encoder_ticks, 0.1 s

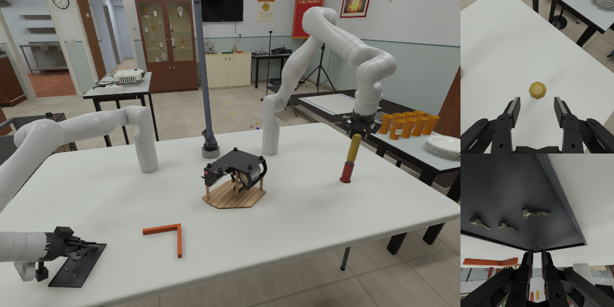R joints -34 80 -20 35 0 108 -30, 538 -495 790, -44 56 -70, -79 -62 0, 13. L joints -18 30 -9 85 28 85 47, 432 540 1015, -35 35 -87, 71 71 0, 55. Camera 1146 -181 1410, -85 22 -49, 25 97 -1
1662,2954,1817,2445,2043,3271,1712,13,1847,2386,1947,3015,2370,3018,2581,55

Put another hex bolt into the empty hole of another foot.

1662,2956,1817,2444,2043,3270,1713,0,1848,2386,1947,3015,2370,3018,2581,55
